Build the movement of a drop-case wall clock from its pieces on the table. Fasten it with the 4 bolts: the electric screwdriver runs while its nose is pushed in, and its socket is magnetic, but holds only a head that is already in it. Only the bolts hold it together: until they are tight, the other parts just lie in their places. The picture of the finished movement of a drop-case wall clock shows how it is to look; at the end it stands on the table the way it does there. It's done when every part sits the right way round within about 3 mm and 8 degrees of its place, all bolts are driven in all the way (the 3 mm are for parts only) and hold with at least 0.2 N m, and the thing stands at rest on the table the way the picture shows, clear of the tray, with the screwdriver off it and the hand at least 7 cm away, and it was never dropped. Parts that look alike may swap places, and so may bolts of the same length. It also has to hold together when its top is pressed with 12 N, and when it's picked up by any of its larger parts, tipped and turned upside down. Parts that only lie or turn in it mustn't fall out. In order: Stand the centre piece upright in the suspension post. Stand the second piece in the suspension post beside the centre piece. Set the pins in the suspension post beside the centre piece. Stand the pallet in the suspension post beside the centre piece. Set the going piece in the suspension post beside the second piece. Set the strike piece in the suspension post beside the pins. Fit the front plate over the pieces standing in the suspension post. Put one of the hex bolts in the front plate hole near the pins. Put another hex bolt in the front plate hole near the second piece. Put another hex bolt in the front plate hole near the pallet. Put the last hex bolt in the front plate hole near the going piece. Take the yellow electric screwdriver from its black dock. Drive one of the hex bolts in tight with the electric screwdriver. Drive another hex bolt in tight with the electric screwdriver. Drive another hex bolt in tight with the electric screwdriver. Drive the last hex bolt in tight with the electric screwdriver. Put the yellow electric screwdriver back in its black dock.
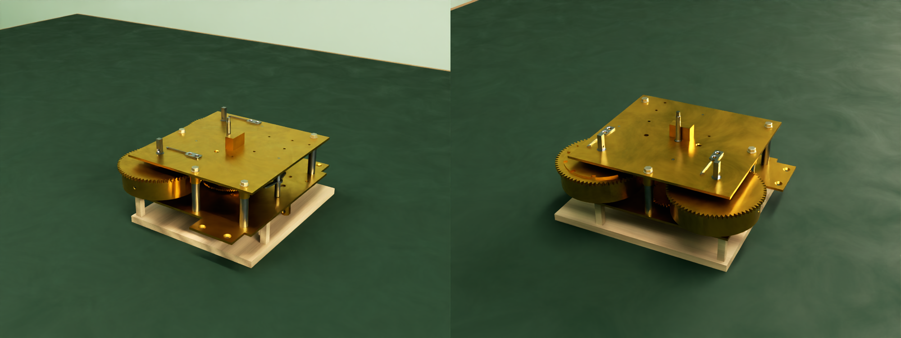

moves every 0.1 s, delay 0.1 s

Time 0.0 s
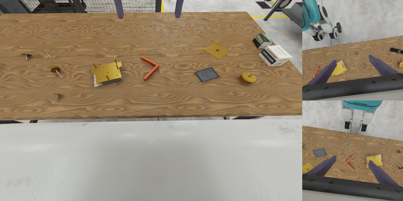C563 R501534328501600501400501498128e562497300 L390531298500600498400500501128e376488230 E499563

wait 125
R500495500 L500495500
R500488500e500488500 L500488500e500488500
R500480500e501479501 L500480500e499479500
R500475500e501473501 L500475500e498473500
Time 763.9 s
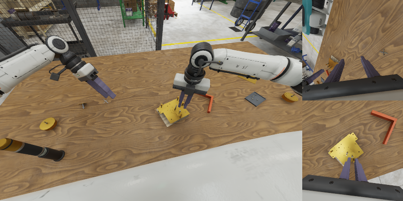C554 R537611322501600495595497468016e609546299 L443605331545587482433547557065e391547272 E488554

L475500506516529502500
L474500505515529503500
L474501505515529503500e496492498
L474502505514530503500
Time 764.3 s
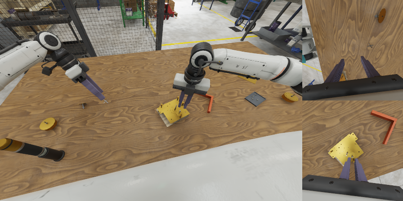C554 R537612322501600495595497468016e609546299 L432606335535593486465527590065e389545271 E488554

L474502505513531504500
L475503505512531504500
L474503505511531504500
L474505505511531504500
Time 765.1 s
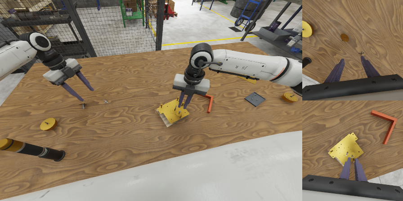C554 R537612322501600495595497468016e609546299 L409611341514599495554496584065e387544269 E488554

L476517505506532506500
L475518505505531506500
L478518504505528505500
L481518503504524505500
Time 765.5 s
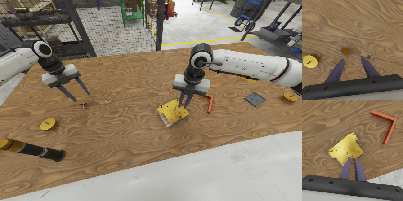C554 R537612322501600495595497468016e609546299 L399618343505600499587496549065e387547269 E488554

L485516503503519504500
L489514503502514503500
L493511501501508502500
L497507500501503501500
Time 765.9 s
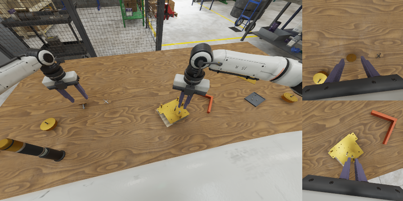C554 R537612322501600495595497468016e609546299 L394625344500600502597500525065e387549268 E488554

L499504500
L500502500500500500500
L500500500
hold
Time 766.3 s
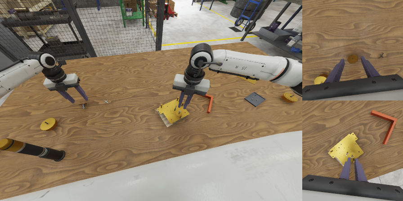C554 R537612322501600495595497468016e609546299 L393626344499600503597500523065e387549268 E488554

hold
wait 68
L500502500
L499505499
L499510499
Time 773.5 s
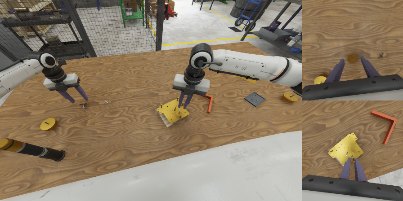C554 R537612322501600495595497468016e609546299 L393627344499600503597500524065e387550268 E488554

L500515499
L501518500e502504502
L500516501
L499512501
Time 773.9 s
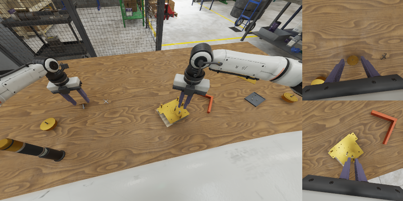C554 R537611322501600495595497468016e609546299 L393633344499600502597500524065e388551269 E488554

L500507500
L500504500
hold
hold
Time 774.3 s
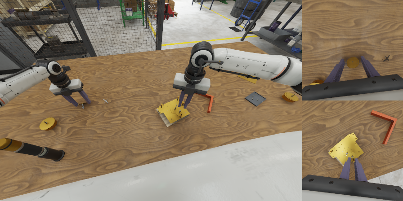C554 R537611322501600495595497468016e609546299 L393635344499600502597500524065e389552269 E488554

L500500500500500500460
L500500500500500500460
L500500500500500500460
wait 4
L500500500500500500460
L500500500500500500490
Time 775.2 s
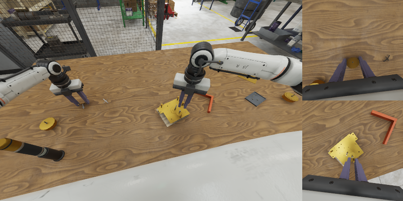C554 R537611322501600495595497468016e609546299 L393635344499600502597500524047e389552269 E488554

L500500500500500500490
L500500500500500500490
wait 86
R498500500499500502500 L500498500
R495499500498500505500 L500494500
R491497501497500509529 L500490498
R485494502495500515500 L499488495
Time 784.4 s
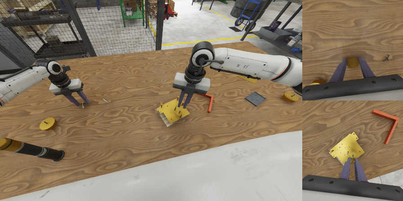C554 R535611322496600493595502468016e610546297 L393634344499600503597500524047e388551268 E488554

R479492501492500521500 L497487488
R474490502490500526500 L495486480
R470487503489500530500e510506488 L494489470500499499500
R469485504489500532500 L494493462
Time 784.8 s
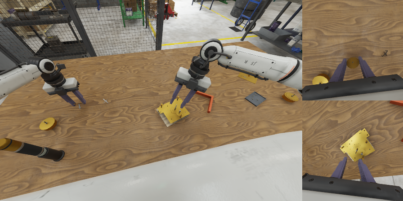C554 R526606323463591480590529466045e614548293 L391628337499600503597500524047e380548260 E488554

R469484505489500532500 L499496460501497497500
R470484505489501532500 L508497464502494495500
R472484505490501530500 L519496470504490493500
R474487504492501527500 L531494475505486490500
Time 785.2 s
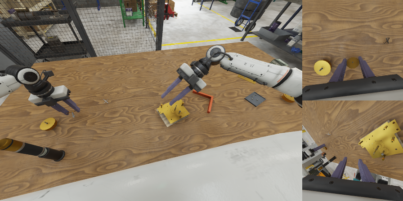C554 R513599326426559467567561458045e614557291 L393626321503600507595495530047e370547243 E488554

R476490502494501521500 L541492481506483486500
R480494501495501515500 L550491487507481484500
R485497500497500509500 L554490491507479482500
R490501499499500504500 L555489492507479481500
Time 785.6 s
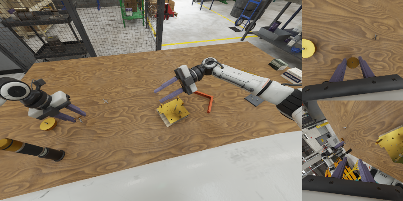C554 R505595327413533464548573451045e609565291 L411623314520596520580472553047e367547231 E488554

R495502499 L554488492506480480500e496497481
L552486491505481479500
L552485491504481478500
R500500500 L554486490503482478500
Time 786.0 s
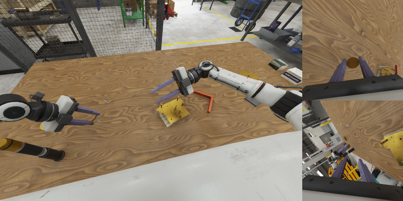C554 R503595327412531464546574451045e608566291 L433617309538585537549447569047e365546223 E488554

L554487490502483477500
L552487491501484476500
L551487490500486475500
L551487488499487474500
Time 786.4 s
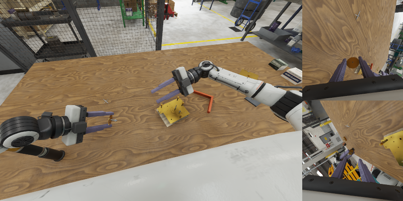C554 R503595327412531464546574451045e608566291 L456612305554567551510435575047e366552221 E488554

L549487490499488475500
L547488495499489477500
L541489505498491480500
L534491515498493484500
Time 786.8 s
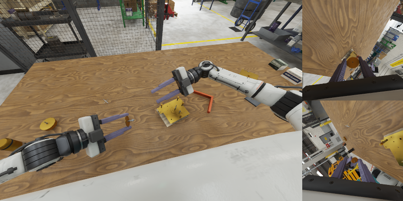C554 R503595327412531464546574451045e608566291 L478607301565547560474440575047e373570220 E488554

L526493526499496489500
L518495535500498494500
L512497537
L509499534
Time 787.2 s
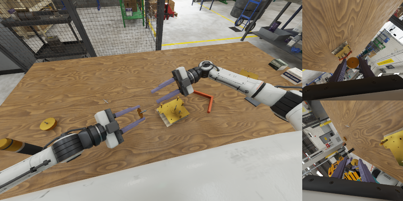C554 R503595327412531464546574451045e608566291 L488605313568538563461446574047e381580231 E488554

L507500527
L505501519
L503500511
L501500504
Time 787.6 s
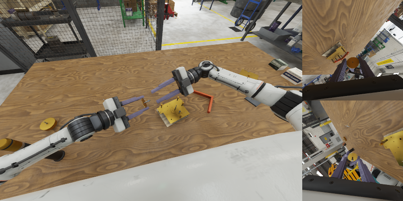C554 R503595327412531464546574451045e608566291 L491605324568538563461446574047e384581239 E488554

hold
hold
hold
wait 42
R499500500503498501500
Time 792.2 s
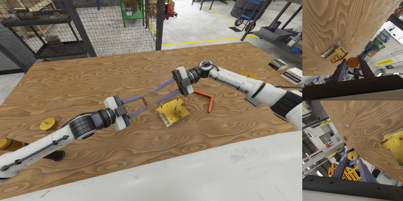C554 R503595327412531464546574451045e608566291 L491605324568538563461445574047e384581239 E488554

R499499500508496502500
R497498499514497502500
R495499497518499501479
R493501496516503499500
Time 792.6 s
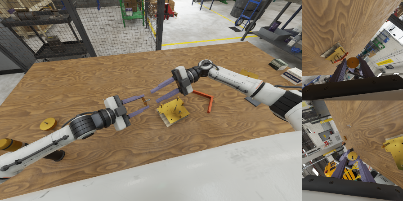C554 R502595326413535466546581465045e609565291 L491605324568538563461445574047e384581239 E488554

R491502496512507498500
R489504496508507498500
R488505497504505499500
R491505498
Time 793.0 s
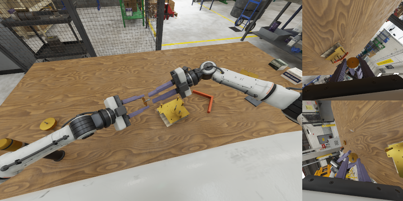C554 R497596324412542479546585475024e613564288 L491605325568538563461445574047e384581240 E488554

R495503498500501500476
R498501499
hold
hold
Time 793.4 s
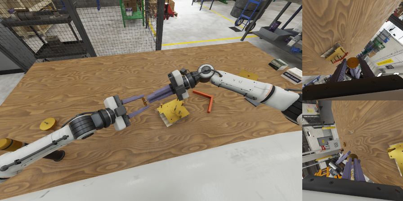C554 R495597323411542481546585475009e613564288 L491605324568538563461445574047e384580239 E488554

hold
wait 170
L501500500500500499515
L501500500500500499514
hold
